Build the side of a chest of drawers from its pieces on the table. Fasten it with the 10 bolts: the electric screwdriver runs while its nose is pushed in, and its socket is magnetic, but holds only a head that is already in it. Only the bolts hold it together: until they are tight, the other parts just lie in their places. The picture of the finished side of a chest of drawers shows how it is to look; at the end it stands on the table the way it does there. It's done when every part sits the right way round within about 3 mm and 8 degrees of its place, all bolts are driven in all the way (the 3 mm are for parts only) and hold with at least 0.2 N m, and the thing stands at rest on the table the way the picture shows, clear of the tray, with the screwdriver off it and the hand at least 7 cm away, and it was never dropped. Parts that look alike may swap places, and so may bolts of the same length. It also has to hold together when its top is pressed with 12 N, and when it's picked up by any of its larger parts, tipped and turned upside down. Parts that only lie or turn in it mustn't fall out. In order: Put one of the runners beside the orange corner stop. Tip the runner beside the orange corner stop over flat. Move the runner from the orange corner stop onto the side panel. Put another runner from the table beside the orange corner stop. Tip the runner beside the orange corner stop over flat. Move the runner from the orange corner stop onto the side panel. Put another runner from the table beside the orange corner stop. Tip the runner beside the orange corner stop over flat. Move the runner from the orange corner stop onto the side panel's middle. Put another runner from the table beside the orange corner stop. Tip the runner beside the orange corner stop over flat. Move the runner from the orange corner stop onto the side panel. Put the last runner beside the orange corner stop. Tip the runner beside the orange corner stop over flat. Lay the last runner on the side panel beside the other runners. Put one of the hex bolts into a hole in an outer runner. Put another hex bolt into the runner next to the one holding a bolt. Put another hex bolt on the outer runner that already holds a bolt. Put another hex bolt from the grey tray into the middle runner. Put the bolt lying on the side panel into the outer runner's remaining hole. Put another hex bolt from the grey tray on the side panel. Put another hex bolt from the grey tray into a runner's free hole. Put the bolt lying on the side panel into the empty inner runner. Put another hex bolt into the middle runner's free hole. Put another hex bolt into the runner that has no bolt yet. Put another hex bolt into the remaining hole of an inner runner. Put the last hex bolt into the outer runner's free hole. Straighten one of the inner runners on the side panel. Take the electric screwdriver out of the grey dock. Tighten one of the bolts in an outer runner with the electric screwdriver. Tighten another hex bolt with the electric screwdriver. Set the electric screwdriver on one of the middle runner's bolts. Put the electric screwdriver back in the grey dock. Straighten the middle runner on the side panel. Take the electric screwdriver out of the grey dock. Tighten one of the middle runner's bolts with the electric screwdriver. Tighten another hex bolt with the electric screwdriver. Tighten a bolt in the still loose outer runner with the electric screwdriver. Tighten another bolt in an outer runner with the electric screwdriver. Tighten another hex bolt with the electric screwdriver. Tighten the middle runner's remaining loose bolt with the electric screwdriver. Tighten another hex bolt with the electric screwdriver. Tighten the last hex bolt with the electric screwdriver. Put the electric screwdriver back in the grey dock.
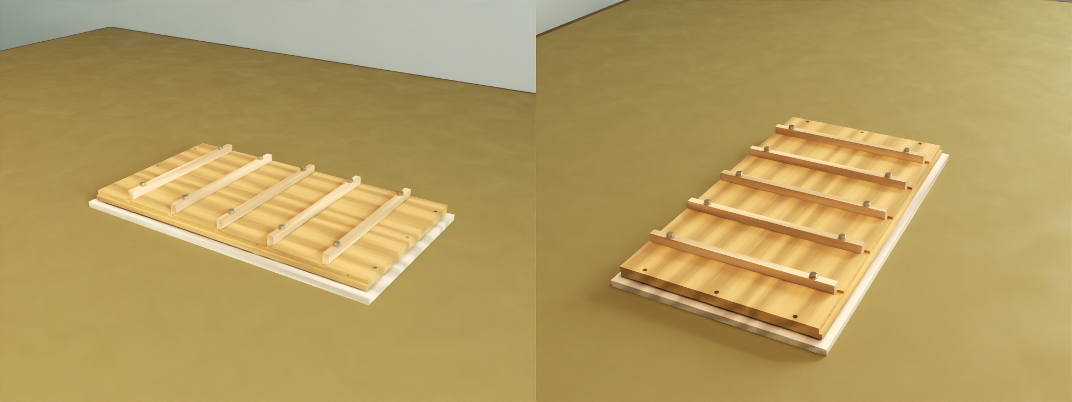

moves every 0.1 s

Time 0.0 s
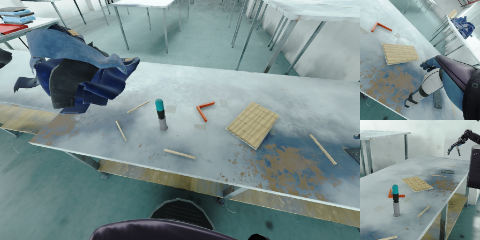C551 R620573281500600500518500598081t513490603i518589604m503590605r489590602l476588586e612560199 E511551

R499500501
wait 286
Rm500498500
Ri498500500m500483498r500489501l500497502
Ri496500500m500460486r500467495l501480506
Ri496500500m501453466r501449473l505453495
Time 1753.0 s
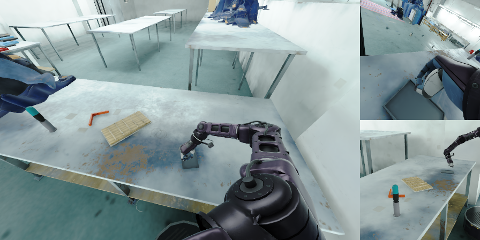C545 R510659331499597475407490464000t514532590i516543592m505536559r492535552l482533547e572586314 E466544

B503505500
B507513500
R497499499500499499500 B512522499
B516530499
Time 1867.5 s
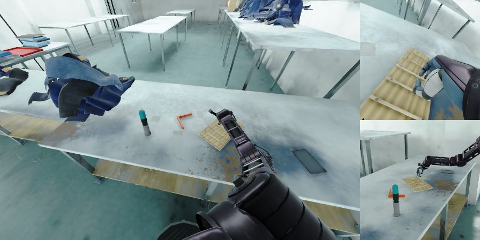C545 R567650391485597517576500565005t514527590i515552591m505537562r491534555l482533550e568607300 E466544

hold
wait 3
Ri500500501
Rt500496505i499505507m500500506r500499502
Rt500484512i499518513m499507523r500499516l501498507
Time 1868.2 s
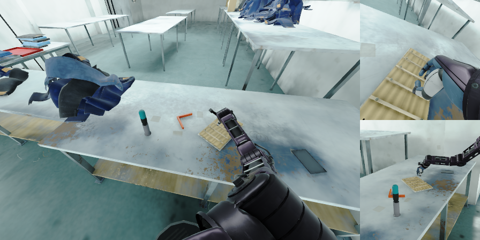C545 R567650391485597517576500565009t514525594i514556597m505536566r491533557l482533550e568607300 E466544

Rt499472513i501530511m498528538r499512536l500503527
Rt501470507i502527505m499547534r498539543l497527539
Rt499478501i502517500m499541518r499551529l493552527
Ri503508499m499526504r499539510l494548508
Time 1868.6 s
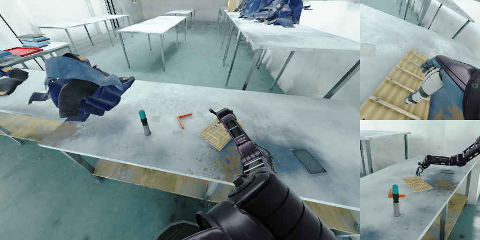C545 R567650391485597517576500565080t514492604i516588605m503582605r490575604l477570592e568607300 E466544

Rt498496499m500512500r500520500l499526496
Rr500510498l500510496
hold
Rl500503498
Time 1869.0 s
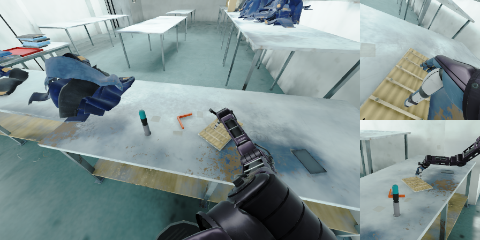C545 R567650391485597517576500565081t513490603i518589604m504590605r490589602l476587586e568607300 E466544

hold
hold
hold
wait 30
B503503500
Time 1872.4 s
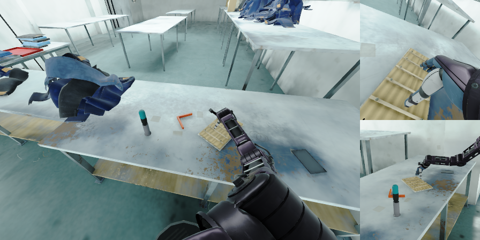C545 R567650391485597517576500565081t512490603i518589604m504590605r490590602l477587586e568607300 E466544

B512511499
B522519498
B526522498
R496500501 B521518499
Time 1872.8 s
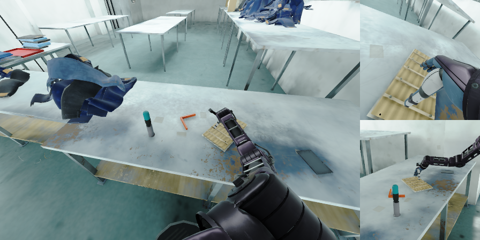C545 R566649391485597517576500565081t512490603i518589604m504590605r490590602l477587586e565607301 E466544

hold
hold
hold
hold
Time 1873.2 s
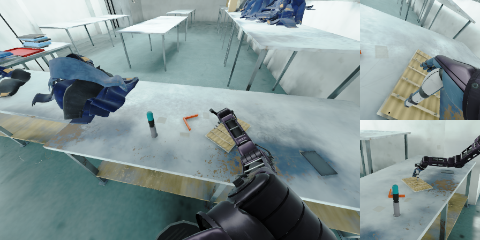C545 R567650391485597517576501565081t512490603i518589604m504590605r490590602l477587586e568607300 E466544

hold
hold
hold
hold
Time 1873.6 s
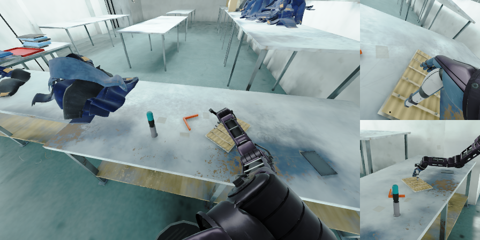C545 R567650391485597517576500565081t512490603i518589604m504590605r490590602l477587586e569607300 E466544

hold
hold
hold
hold
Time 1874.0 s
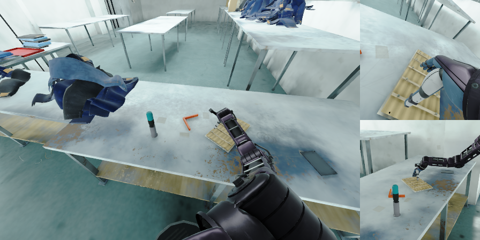C545 R567650391485597517576500565081t512490603i518589604m504590605r490590602l477587586e568607300 E466544

R495499498501498498500
R490498497503496495500
R484497495504493492500
R480497494505491490500
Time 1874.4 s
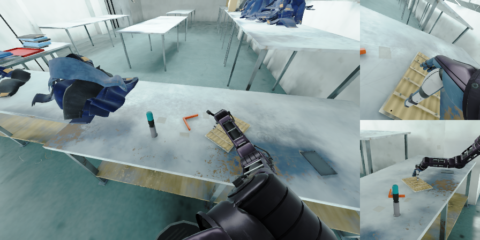C545 R564649390489598519573495568081t512490603i518589604m504590605r490590602l477587586e568608298 E466544

R477497494506490489500
R476496493506489488500
R474495493507489487500
R474496492507489487500
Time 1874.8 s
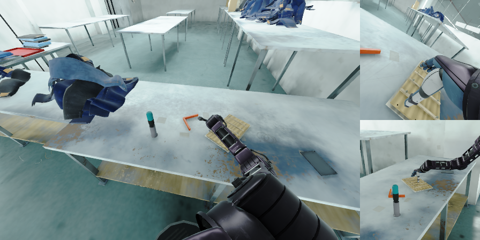C545 R555648388502596526560478577081t512490603i518589604m504590605r490590602l477587586e568611295 E466544

R473497493507488487500
R473497494507488487500
R474496494507488487500
R473496493507488486500e499502498
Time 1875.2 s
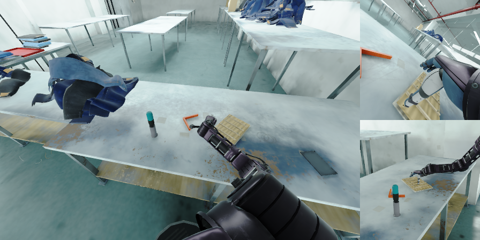C545 R544646385516590539537457583081t512490603i518589604m504590605r490590602l477587586e567614292 E466544

R473497492507489487500
R474498493507489487500
R474499492506488487500
R474498491507488487500
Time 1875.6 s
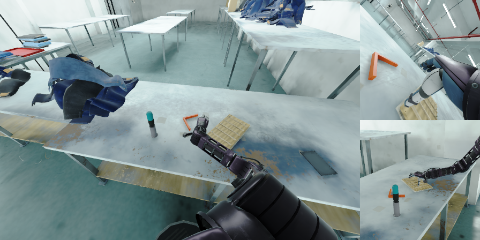C545 R533644383526582551514444582081t512490603i518589604m504590605r490590602l477587586e566615291 E466544

R474498492507488487500
R473497493507488487500
R473497493507489487500
R474498493507489487500
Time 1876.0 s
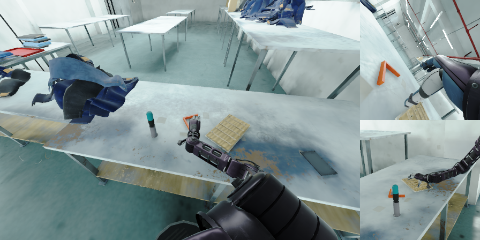C545 R522643380531570564489436576081t512490603i518589604m504590605r490590602l477587586e563617291 E466544

R474497492507488487500e497499503
R474496491507488486500
R475497492507488486500
R476498493506488487500
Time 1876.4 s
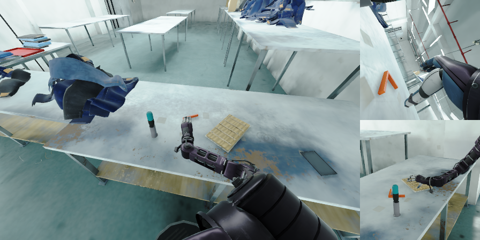C545 R511642377532557576463434565081t512490603i518589604m504590605r490590602l477587586e562617292 E466544

R477498494507488487500
R476497494507488487500
R476497493507488487500
R475497492507489487500
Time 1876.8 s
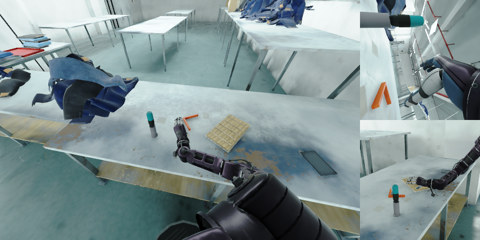C545 R503640375528545585444436553081t512490603i518589604m504590605r490590602l477587586e560617293 E466544

R474497493507489487500
R474496494507488487500
R474497494506488486500
R475496494506488486500e498495510
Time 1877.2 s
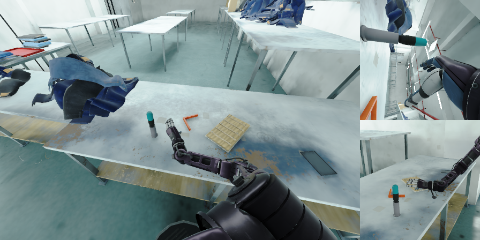C545 R492639373521531593425445536081t512490603i518589604m504590605r490590602l477587586e558617295 E466544

R475496493507488487500
R476497494507488487500
R476497494507488487500
R477497495507488487500
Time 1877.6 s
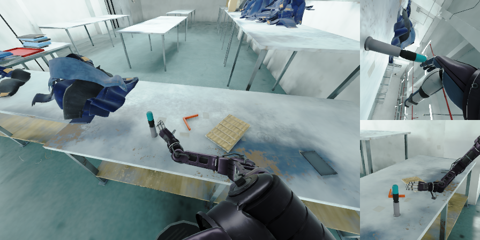C545 R480637370508517598409461514081t512490603i518589604m504590605r490590602l477587586e556615299 E466544

R477497494506488487500
R477498493506488487500
R476497493507488487500
R476497494507488487500
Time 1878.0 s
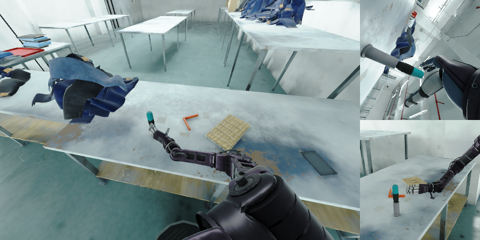C545 R471636368495509600403476497081t512490603i518589604m504590605r490590602l477587586e554613302 E466544

R478497494506489487500
R480497495506490488500
R483497495505491491500
R486497496504493493500
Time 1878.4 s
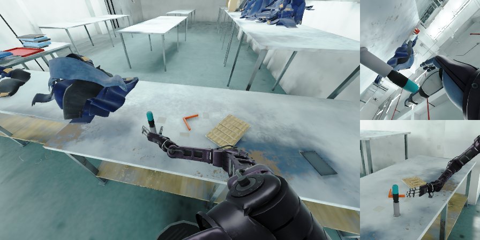C545 R461634366479501598402496480081t512490603i518589604m504590605r490590602l477587586e552611305 E466544

R491498498502496495500
hold
hold
R500499499
hold
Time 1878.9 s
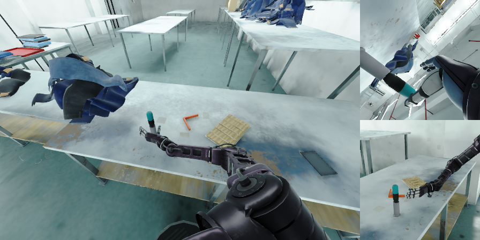C545 R459634366476500597403501476081t512490603i518589604m504590605r490590602l477587586e551610307 E466544

hold
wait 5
R499500502
R498501507
R497501514e492496506
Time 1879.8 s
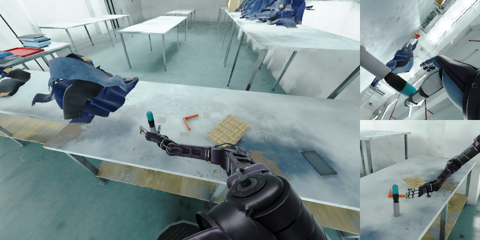C545 R458634368476500597403500476081t512490603i518589604m504590605r490590602l477587586e550610307 E466544

R496502519
R495503523
R494503527
R494501529
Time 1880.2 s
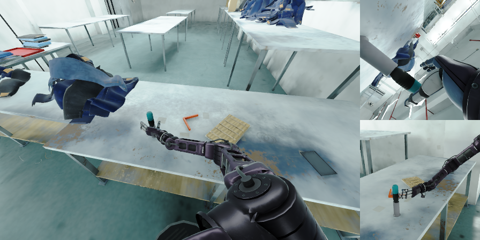C545 R457636377476500597403500476081t512490603i518589604m504590605r490590602l477587586e544609310 E466544

R494501529
R494501528
R494500527
R494499524t500508501i500495501m500495500r500495500l500496502
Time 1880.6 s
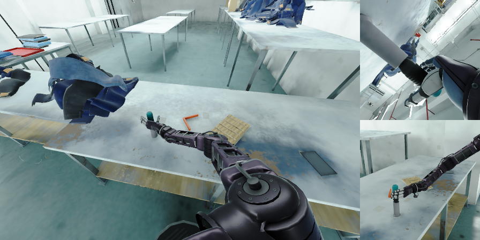C545 R454636390476499597403500476081t512490603i518589604m504590605r490590602l477587586e535604316 E466544

R494498518
R495499513i500495501m500495500r500495500l500496502
R497499509i500500499m500495500r500495500
R498499505i500502499
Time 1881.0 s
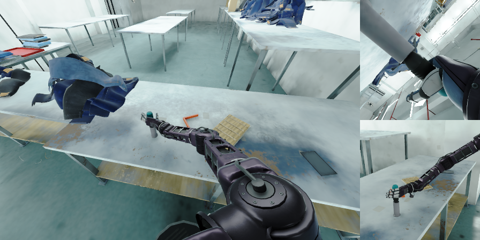C545 R452636396476500597403500476070t512498604i518579607m504582605r490582602l477580590e527600319 E466544

Ri500503498
Ri500503498
R500499498i500503498
Rt500503501i500507498
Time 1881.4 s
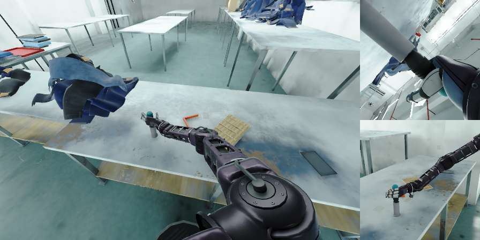C545 R452636396476500597403500476070t512498604i518579607m504581605r490581602l477580590e526600319 E466544

Rt500510501i500503499m500498500
Rt501519500i500498500m500495500r500498500l499500500
Rt501526498i500492501m500493500
Rt502533492i500485500m500489499r500496500l500498501
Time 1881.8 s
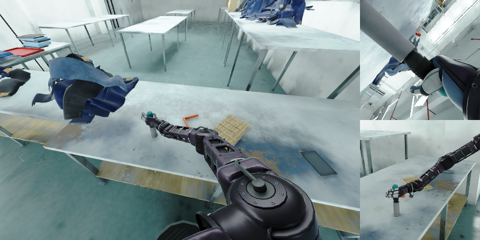C545 R452636396476500597403500476040t513521604i517572608m504575605r490579602l477579590e526600319 E466544

Rt503530489i500483497m500485498r500491500l500493502
Rt502521491i500485495m500486498r500489500l500490501
Rt498476506i501503497m500496501r500489500l499491501
Rt497461508i501513499m500505502r500497500l500498500
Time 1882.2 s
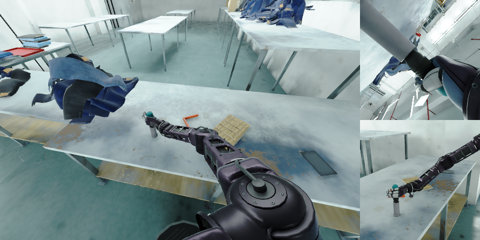C545 R452636396476500597403500476009t514538599i517557605m504561604r490568602l477569592e526600319 E466544

Rt498458504i500511500
Rt499486500i500505500
Rt500502500
Rt500508500
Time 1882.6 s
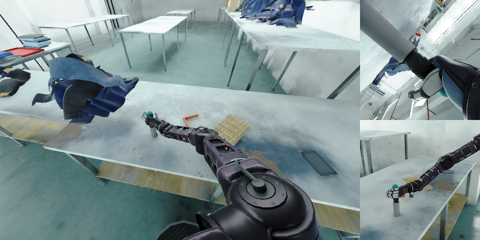C545 R452636396476500597403500476050t512505604i518568605m504568606r490568602l477570592e526600319 E466544

hold
Rt500501500i500499500m500498500r500499500
Rt500511500i500488500m500488500r500488500l500489500
Rt500512500
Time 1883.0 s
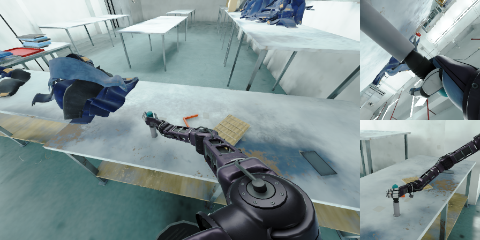C545 R452636396476500597403500476034t512515604i518562606m504561606r490561602l477564592e526600319 E466544

Rt500511500i500495500m500494499r500495500l500491499
Rt500503500i500496500m500497499r500497500
Rt500503500
Rt501504499i500496499m500498500
